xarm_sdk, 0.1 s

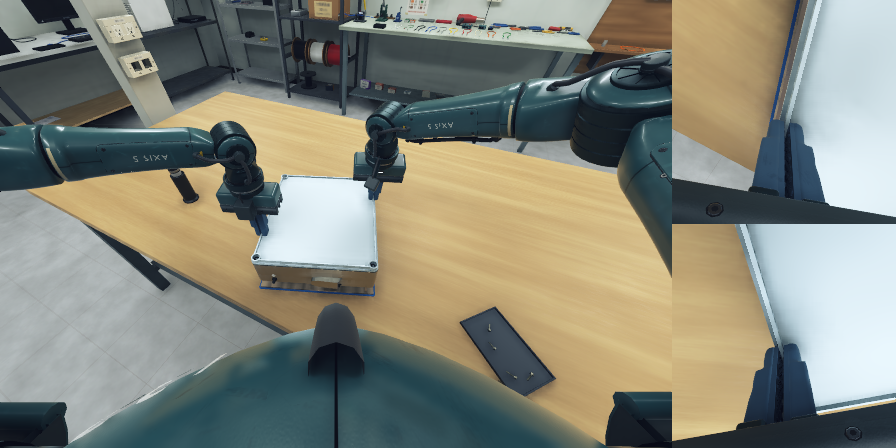R 585 -97 119, 18 -2 -98, 8 100 0, 2. L 466 168 117, 0 0 -100, -8 -100 0, 2. Base. Head 0 48. Camera 108 0 531, 67 0 -74, 0 -100 0
right.set_servo_cartesian([584.6, -96.8, 118.6, -179.9, 10.6, 175.5])
right.set_gripper_position(19)
left.set_servo_cartesian([465.9, 167.5, 117.0, -179.9, -0.1, -4.4])
left.set_gripper_position(19)
base.move(0.0, 0.0, 0.0)
head.move(0.0, 47.9)

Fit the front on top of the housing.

right.set_servo_cartesian([585.6, -95.8, 116.6, -179.9, 10.6, 175.5])
right.set_gripper_position(135)
left.set_servo_cartesian([464.9, 166.5, 115.0, -179.9, -0.1, -4.4])
left.set_gripper_position(96)
